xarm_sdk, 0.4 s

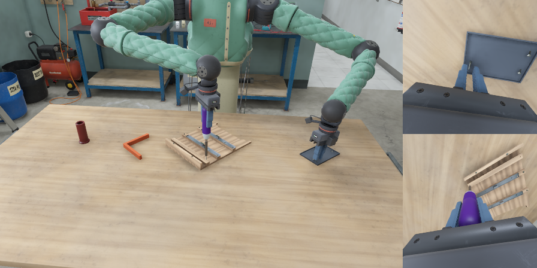R 822 2 208, 0 -1 -100, -86 -50 0, 33. L 747 461 29, 5 -9 -99, -56 82 -10, 14. Base. Camera 1798 81 760, -85 -9 -53, -10 99 0
right.set_servo_cartesian([821.5, 2.1, 208.3, 179.8, -0.6, -59.7])
right.set_gripper_position(256)
left.set_servo_cartesian([747.2, 460.7, 28.9, -174.1, -0.4, -145.9])
left.set_gripper_position(110)
base.move(0.0, 0.0, 0.0)

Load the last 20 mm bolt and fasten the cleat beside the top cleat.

right.set_servo_cartesian([820.7, 3.1, 203.2, 179.8, -0.6, -59.7])
right.set_gripper_position(0)
left.set_servo_cartesian([747.2, 460.7, 29.0, -174.0, -0.5, -145.9])
